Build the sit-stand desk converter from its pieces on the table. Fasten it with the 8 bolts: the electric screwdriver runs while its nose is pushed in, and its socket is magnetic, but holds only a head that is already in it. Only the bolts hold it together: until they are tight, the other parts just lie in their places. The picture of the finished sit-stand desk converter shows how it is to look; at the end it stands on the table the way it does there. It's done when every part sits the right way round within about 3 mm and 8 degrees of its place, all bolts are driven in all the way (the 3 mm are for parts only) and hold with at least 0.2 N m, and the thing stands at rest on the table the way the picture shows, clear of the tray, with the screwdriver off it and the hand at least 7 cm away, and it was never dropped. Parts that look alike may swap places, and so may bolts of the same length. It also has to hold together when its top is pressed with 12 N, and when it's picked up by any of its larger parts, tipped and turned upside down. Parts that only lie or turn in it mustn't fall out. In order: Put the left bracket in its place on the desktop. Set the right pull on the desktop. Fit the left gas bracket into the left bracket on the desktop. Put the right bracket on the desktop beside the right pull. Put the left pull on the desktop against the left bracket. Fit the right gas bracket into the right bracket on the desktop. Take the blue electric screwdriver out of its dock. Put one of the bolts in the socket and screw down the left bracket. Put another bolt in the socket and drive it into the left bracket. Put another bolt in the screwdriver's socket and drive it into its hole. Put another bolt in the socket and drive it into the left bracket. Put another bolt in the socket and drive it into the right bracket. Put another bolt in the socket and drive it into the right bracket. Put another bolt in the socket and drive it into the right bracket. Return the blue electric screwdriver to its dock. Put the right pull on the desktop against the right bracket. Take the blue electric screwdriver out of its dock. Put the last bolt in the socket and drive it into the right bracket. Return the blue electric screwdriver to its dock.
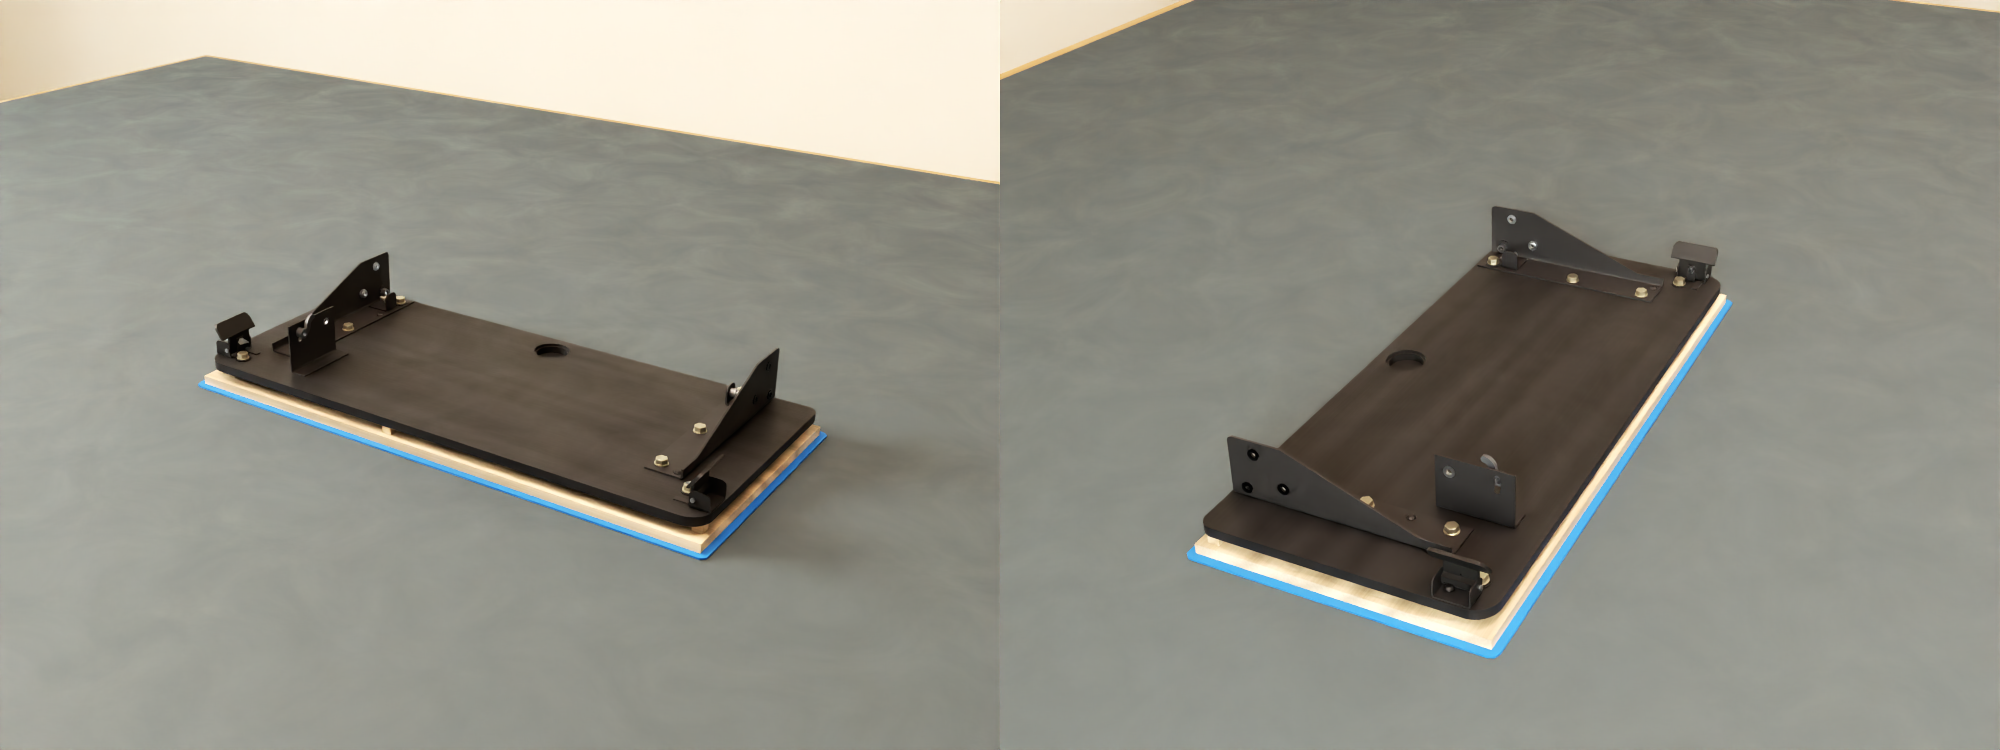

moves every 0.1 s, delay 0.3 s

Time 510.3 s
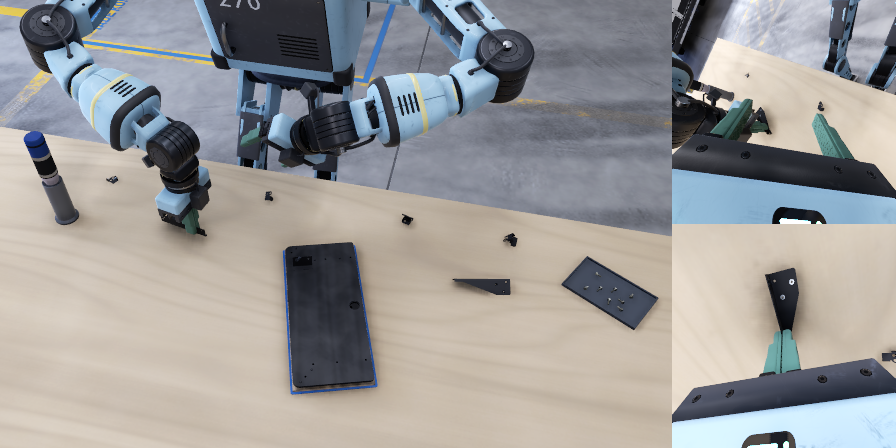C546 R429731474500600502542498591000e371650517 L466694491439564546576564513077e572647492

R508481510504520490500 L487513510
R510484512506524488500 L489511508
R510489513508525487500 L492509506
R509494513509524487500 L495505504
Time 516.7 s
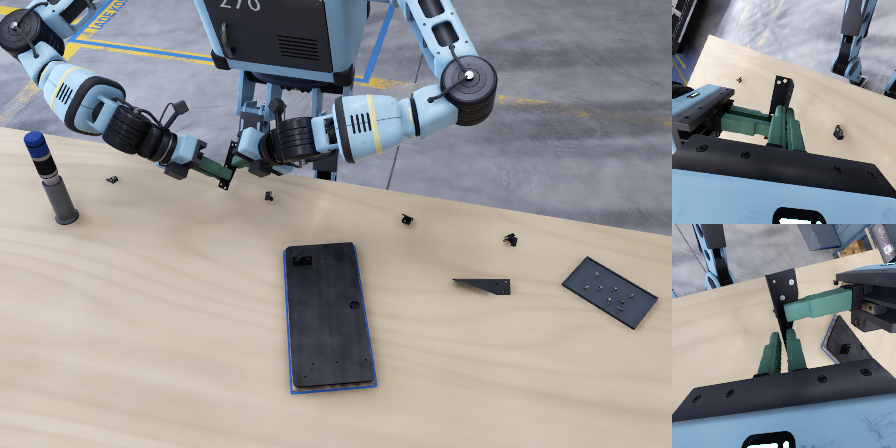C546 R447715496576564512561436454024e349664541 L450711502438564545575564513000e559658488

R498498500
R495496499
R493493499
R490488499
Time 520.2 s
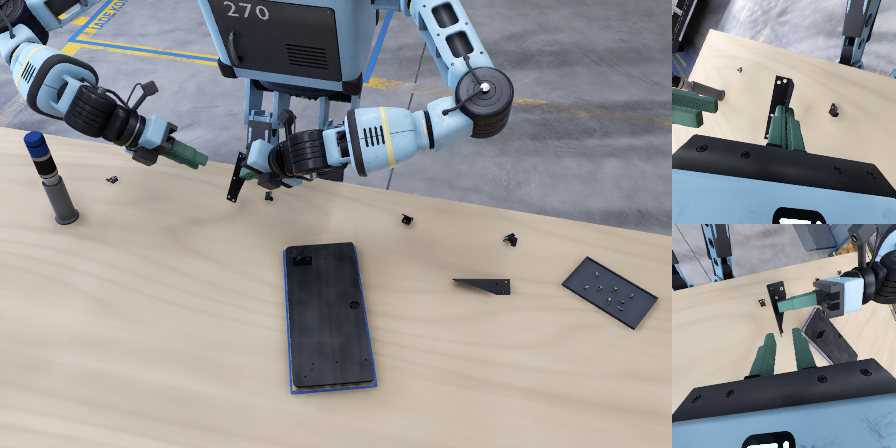C546 R439697483576564512561436454024e345655537 L457711491438564545575564514000e564658479

B512511500
hold
hold
hold
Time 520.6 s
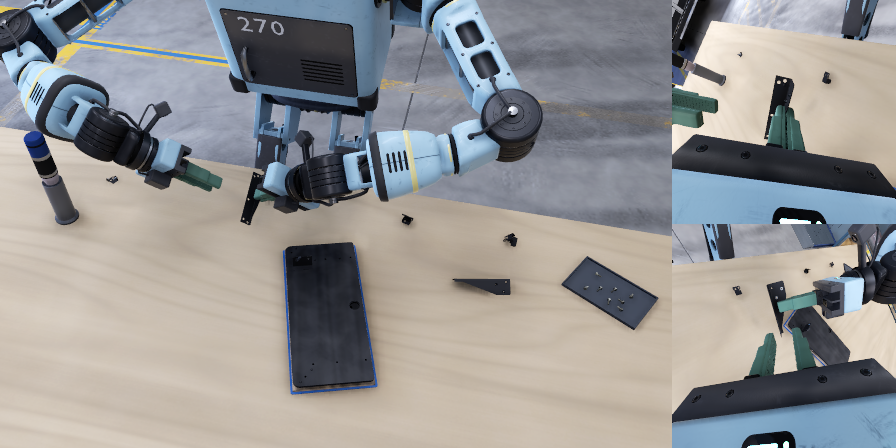C546 R447697469576564513561436454024e354655521 L465711477437563545575564514000e573658464

hold
hold
L500500499
hold
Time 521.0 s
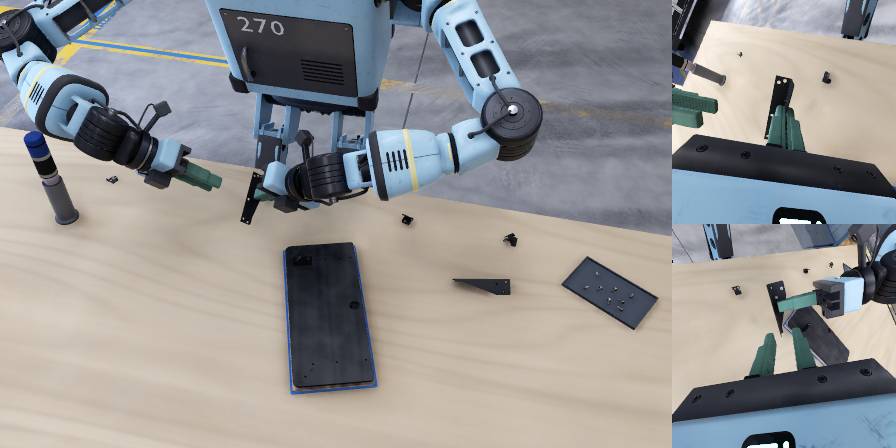C546 R446697470576564512561436454024e354655521 L464711478437564545575564514000e572658464

hold
hold
hold
hold
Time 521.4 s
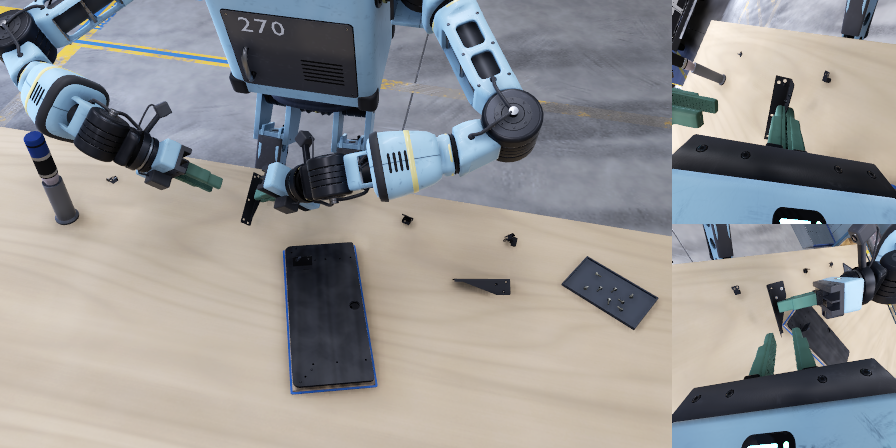C546 R446697470576564512561436454024e354655521 L464711478437564545575564514000e572658464

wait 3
L500499500
L500497500
L500492500
L501488499
L503488494497502500500
L505490489494504500500
L509493481491506499500
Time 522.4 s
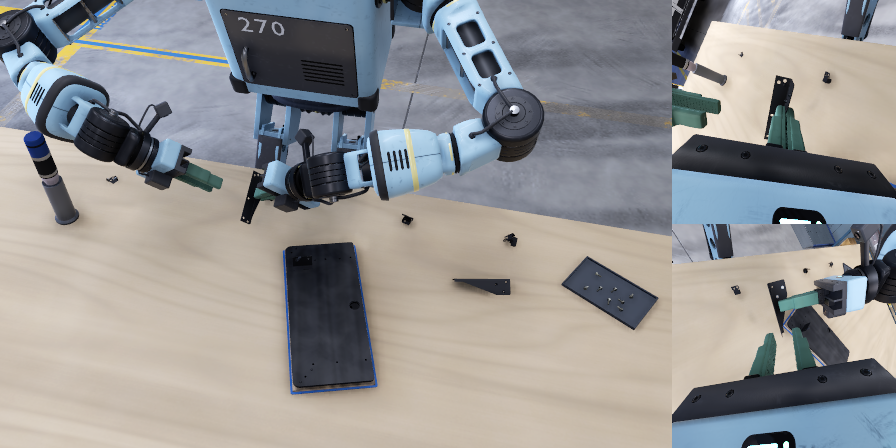C546 R446697470576564512561436454024e354655521 L464709478437564545575564514000e573657464

L513498472488509499500
L517504464484512498500
L520508458482515498500
L521509456481516497500e496489495
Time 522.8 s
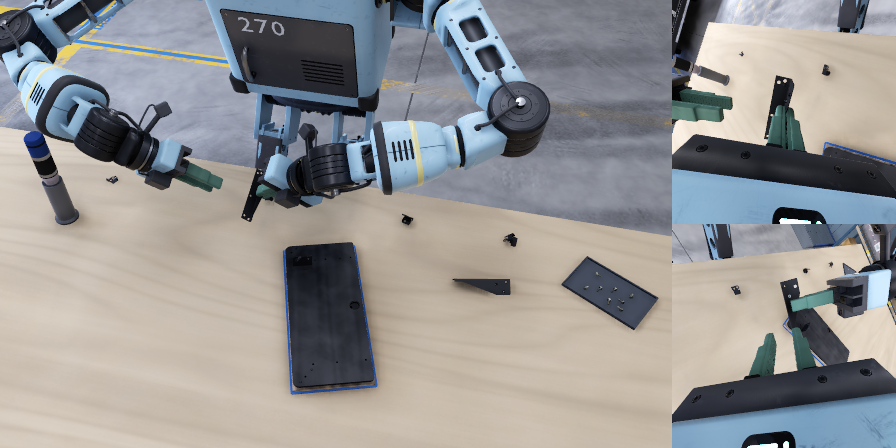C546 R446697470576564512561436454024e354655521 L466705473440568543576565504000e574653463

L521510456481517497500
L521510456482518496500
L520510457483518495500
L520508456483518495500e489491494
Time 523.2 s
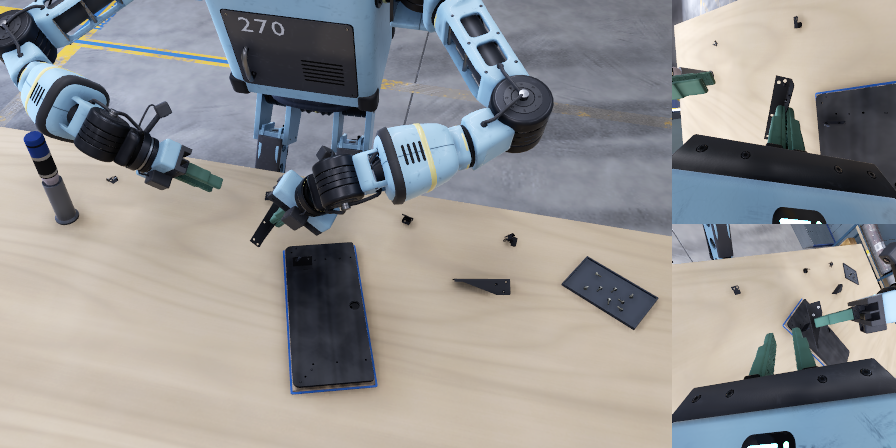C546 R446697470576564512561436454024e354655521 L475708455451580535575559471000e573649461

L520507455484519494500
L522507455485520493500
L523508457485520493500
L523508457486520493500
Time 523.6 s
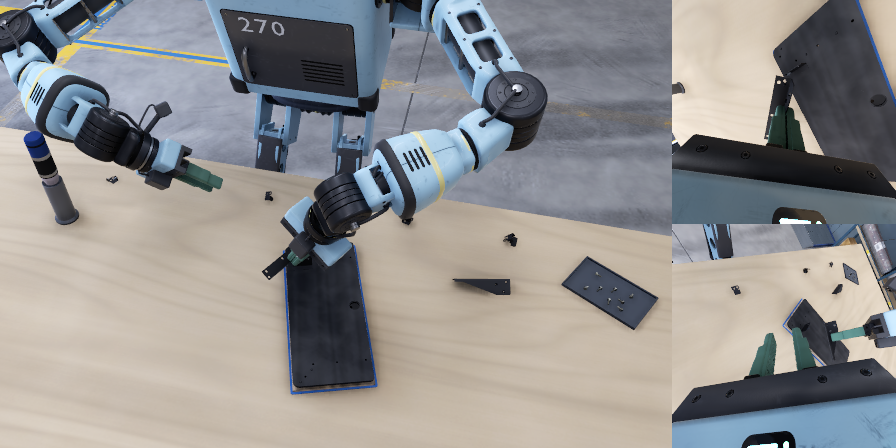C546 R446697470576564512561436454024e354654521 L484712436464590524565543437000e569646459

L522508457487520492500e482495494
L521508458488520491500
L520507459489519491500
L518507465491517492500
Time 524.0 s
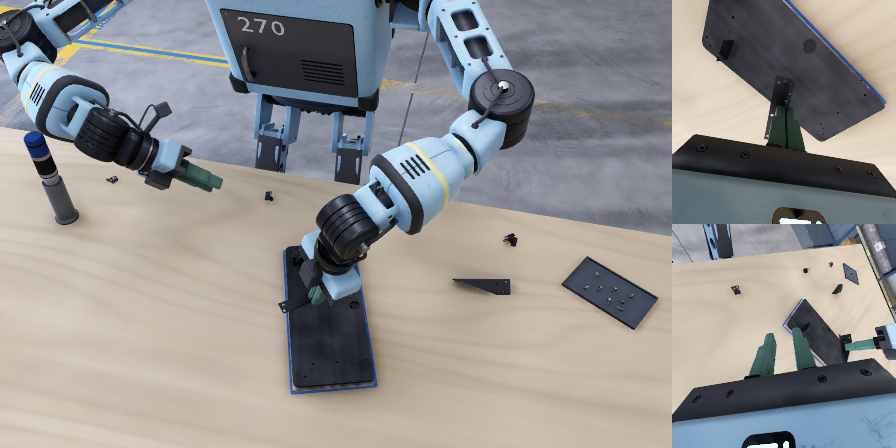C546 R446697470576564512561436454024e354654521 L494715416479597512545521413000e563644457

L515506471493514493500
L510505479495510495500
L506503487497506496500
L503502494498503498500
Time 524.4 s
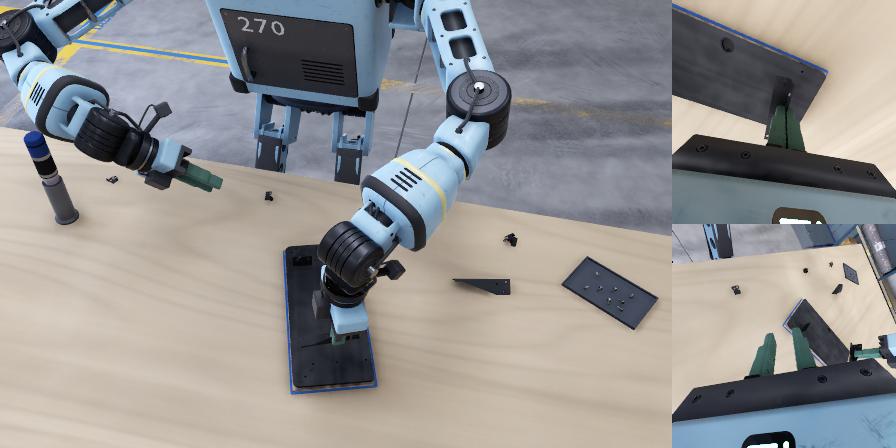C546 R446697470576564512561436454024e354654521 L502718398494600501519502402000e554644455

hold
hold
L500500500
hold
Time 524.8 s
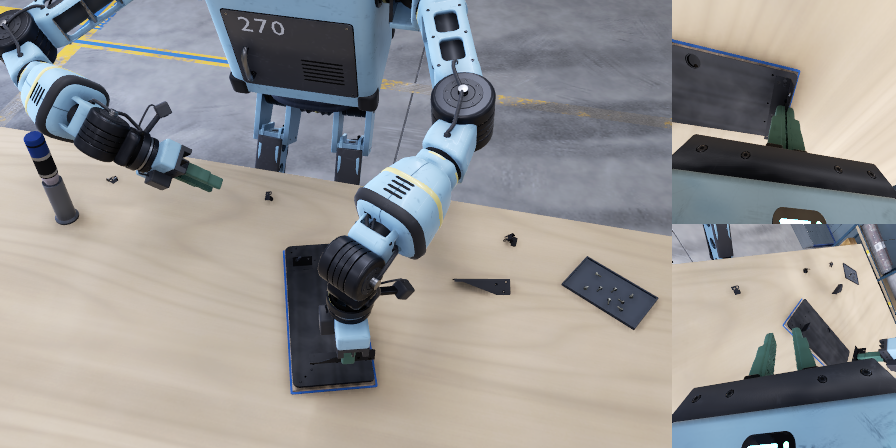C546 R446697470576564512561436454024e354654521 L506720392499600496508496400000e550644454

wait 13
L500501501
L500503502
L500507503
L500509504
L501511504
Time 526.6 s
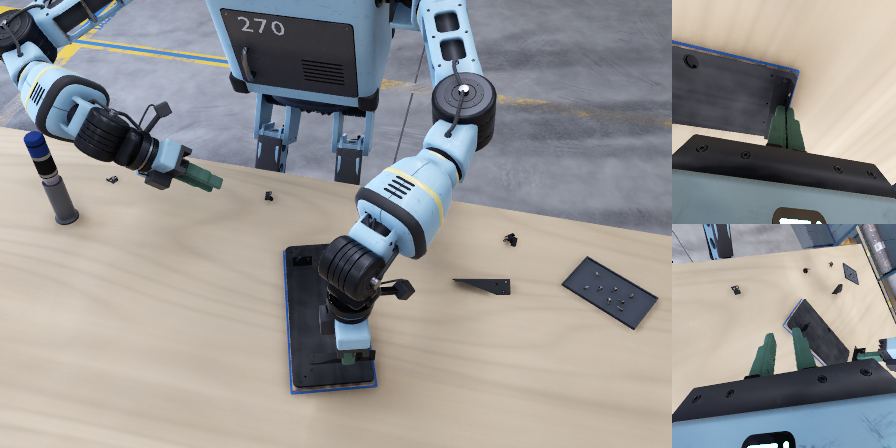C546 R446697470576564512561436454024e354654521 L506720392499600496509496400000e550644454

L501511504
L500510504500499499500
L500508502
L500505500
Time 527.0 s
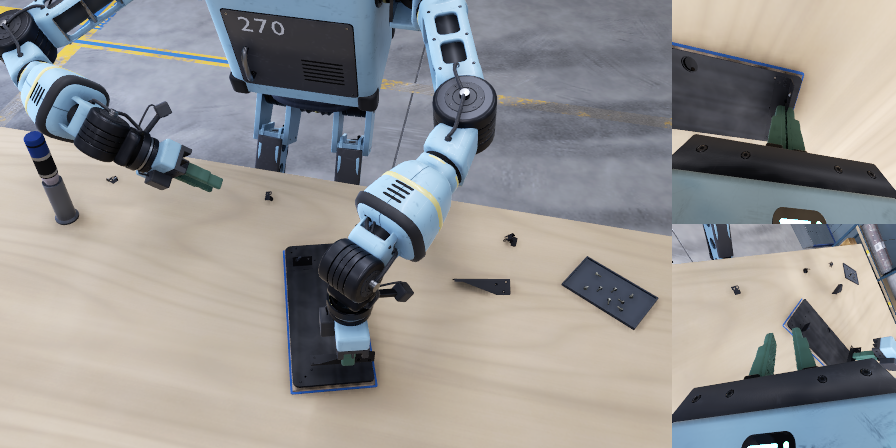C546 R446697470576564512561436454024e354654521 L506723394499600496508496400000e551646455

L500503500
hold
hold
hold
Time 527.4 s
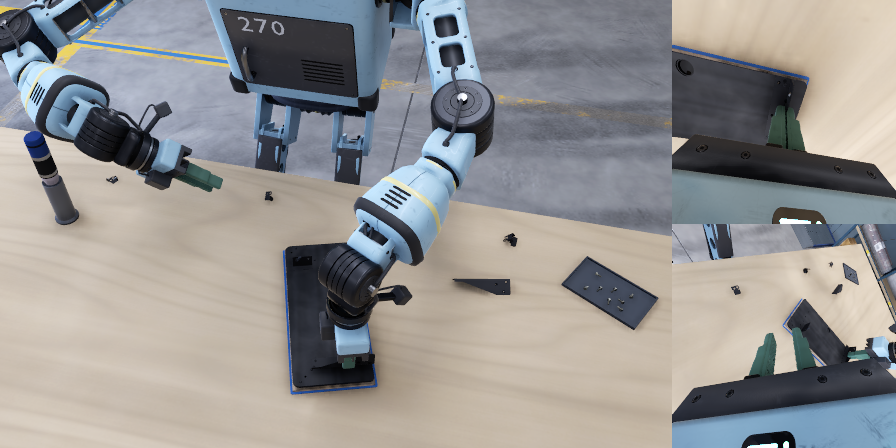C546 R446697470576564512561436454024e354654521 L506727395500600496509496401000e550648455

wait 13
L499500500
L499501500
L499502500
L498502499
L498502499
